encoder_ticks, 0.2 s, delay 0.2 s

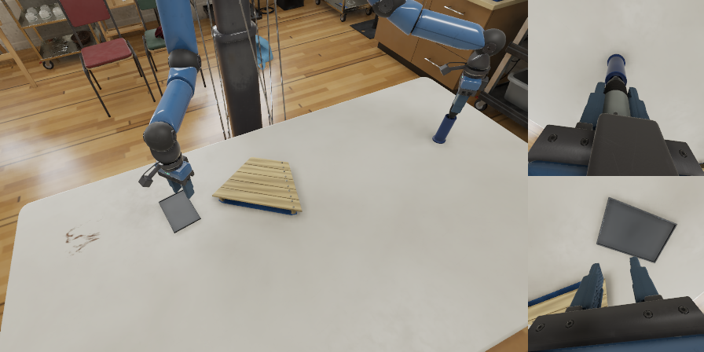R joints 25 5 87 0 -92 -155, 434 -379 121, 0 0 -100, -76 -65 0, 40. L joints 42 40 41 0 -80 0, 510 598 162, 1 1 -100, 66 -75 0, 33. Torso joints 821. Base. Camera 1057 -322 832, -61 21 -76, 38 92 -6
2331,2109,3039,2047,997,283,40,2521,2502,2516,2045,1138,2047,33,821,0,0,2048

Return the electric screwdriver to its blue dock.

2331,2109,3039,2047,997,284,40,2521,2515,2468,2045,1173,2046,0,821,0,0,2048
